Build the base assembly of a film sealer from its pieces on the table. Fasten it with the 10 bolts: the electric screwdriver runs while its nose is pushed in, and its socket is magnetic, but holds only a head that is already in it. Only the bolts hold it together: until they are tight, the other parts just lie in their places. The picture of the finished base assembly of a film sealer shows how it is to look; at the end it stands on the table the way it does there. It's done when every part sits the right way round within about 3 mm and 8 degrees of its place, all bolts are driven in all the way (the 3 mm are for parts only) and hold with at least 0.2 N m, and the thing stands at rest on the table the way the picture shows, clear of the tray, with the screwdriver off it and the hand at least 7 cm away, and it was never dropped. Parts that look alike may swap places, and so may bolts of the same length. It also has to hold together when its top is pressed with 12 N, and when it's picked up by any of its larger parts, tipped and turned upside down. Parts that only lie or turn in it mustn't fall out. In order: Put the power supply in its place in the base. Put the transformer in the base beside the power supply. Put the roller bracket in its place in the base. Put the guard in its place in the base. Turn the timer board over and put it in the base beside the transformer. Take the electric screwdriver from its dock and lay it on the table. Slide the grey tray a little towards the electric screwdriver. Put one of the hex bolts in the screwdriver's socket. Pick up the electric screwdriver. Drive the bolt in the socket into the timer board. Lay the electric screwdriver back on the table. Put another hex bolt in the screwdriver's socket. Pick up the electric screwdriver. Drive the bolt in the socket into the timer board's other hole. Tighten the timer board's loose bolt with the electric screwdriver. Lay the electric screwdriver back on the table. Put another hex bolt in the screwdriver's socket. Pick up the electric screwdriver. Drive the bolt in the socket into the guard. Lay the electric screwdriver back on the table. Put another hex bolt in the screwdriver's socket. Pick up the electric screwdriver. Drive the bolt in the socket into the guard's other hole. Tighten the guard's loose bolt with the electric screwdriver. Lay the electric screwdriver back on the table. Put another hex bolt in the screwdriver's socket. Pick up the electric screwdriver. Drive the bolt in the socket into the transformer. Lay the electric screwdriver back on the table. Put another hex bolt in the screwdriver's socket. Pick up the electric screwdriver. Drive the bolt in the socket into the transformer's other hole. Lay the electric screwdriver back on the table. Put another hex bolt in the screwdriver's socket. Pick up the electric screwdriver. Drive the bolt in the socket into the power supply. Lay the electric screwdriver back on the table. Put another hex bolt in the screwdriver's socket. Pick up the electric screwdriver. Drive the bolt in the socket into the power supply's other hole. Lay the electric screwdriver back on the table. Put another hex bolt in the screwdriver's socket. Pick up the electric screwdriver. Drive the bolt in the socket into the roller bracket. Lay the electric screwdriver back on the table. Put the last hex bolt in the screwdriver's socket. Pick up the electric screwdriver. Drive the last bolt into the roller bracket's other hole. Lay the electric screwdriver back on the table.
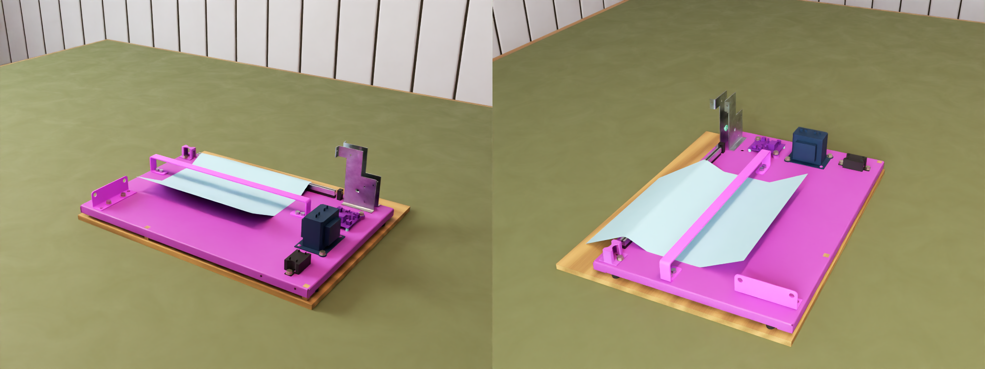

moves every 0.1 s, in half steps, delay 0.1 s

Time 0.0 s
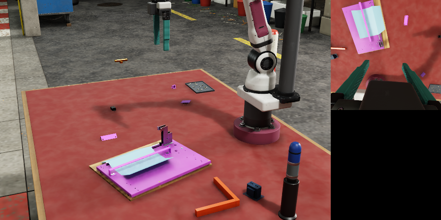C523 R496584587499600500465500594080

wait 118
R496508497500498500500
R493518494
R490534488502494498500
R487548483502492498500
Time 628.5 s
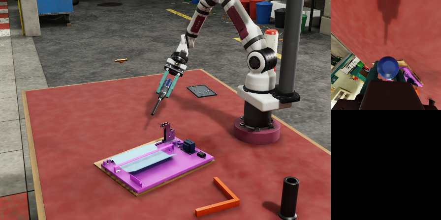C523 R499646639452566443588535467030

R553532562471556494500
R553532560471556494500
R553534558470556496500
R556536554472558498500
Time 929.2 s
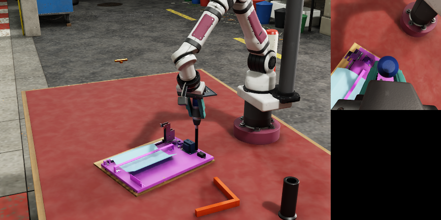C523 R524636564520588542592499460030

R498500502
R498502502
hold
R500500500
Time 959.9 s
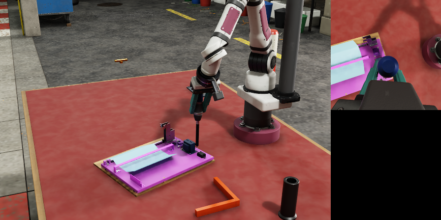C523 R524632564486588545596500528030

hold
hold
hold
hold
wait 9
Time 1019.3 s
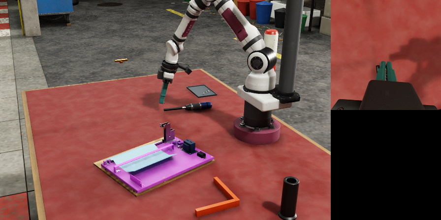C523 R492664661477597505487491599002

R495524483502484502500
R500518492500492502500
R500512498
hold
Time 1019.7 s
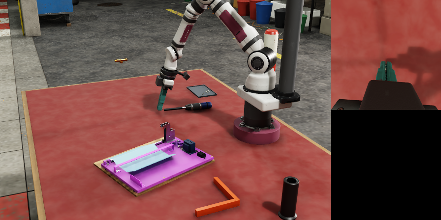C523 R491669657475597503476491597002

R500502500
hold
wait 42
R502500500
hold
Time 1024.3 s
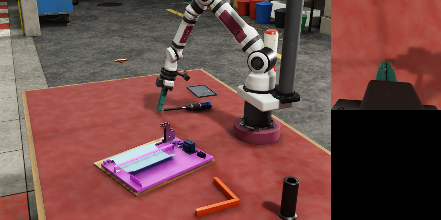C523 R491669657475597503476491597002

R502500500
R502500500
hold
hold
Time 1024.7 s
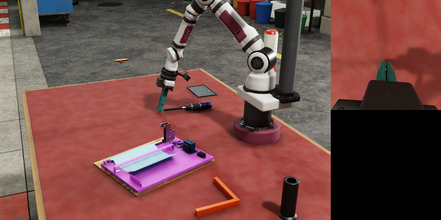C523 R492670657475597503476491597002

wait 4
R502500500
R506500501
R506500501
R504500503
hold
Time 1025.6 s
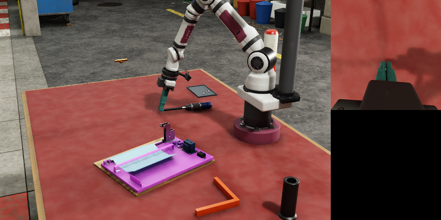C523 R492670658475597503476491597002

R502500500
R504500501493500496500
R505502503479500494500
R504502503471500492500
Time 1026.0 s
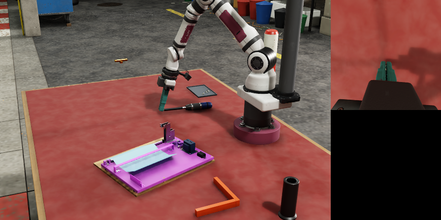C523 R493670658477597496476498597002

R502500500469500494500
R502500500469500494500
R504500501469500494500
R504500501471500492500
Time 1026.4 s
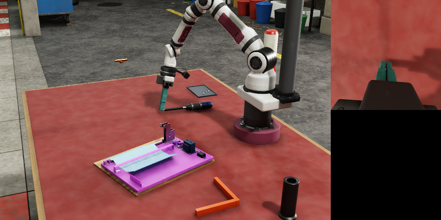C523 R494669658482594471477524594002

R502500500471500492500
R502500500469500494500
R502502500469500494500
R502502500471500494500
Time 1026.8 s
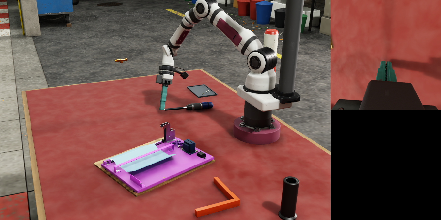C523 R494669658487587453478543587002

R504500501471500494500
R502500500471500494500
R502502500469500492500
R504502499469500492500
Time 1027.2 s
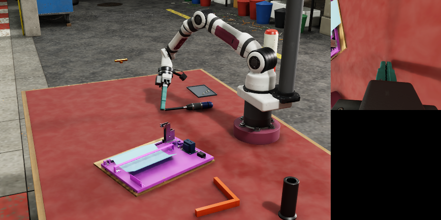C523 R494669658491576435481563576002

R504502499469500494500
R504502501471500494500
R502502500471500492500
R502502500479500494500
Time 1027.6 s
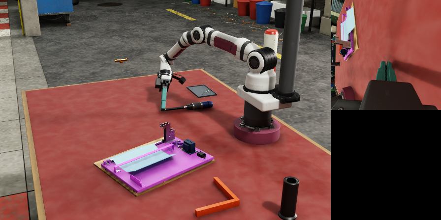C523 R495669658495560420485579560002

hold
R504500501505500503500
R504500501521500506500
R504500501529500506500
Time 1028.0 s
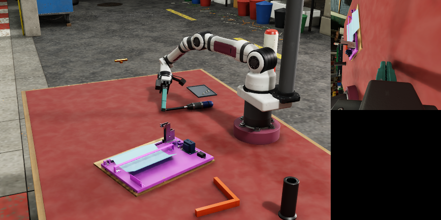C523 R496669658494561421484577561002

R502498500531500506500
R502498500529500506500
R504500501525498505500
R502500500516498503500
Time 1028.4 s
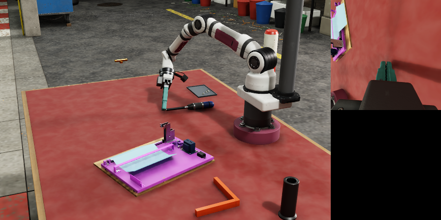C523 R496669658491576436481562576002

R498500500
R494500499
R493500496500500500500
hold
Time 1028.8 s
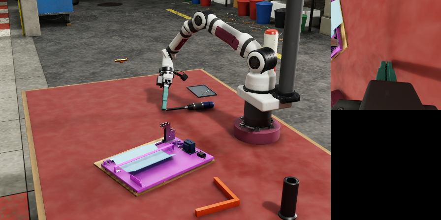C523 R495669658491578438480560578002

hold
R498500500
hold
hold
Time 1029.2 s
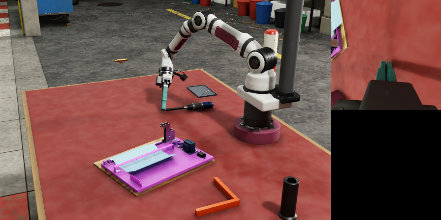C523 R495669658491578438480560578002

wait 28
R500500500500500500514
R500500500500500500508
hold
hold
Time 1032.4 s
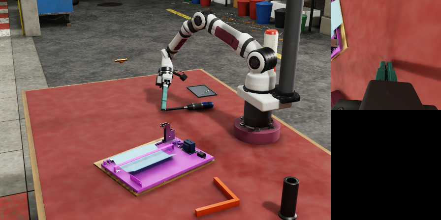C523 R495669658491578438480560578010

hold
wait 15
R500500502
R499498504
R501492506
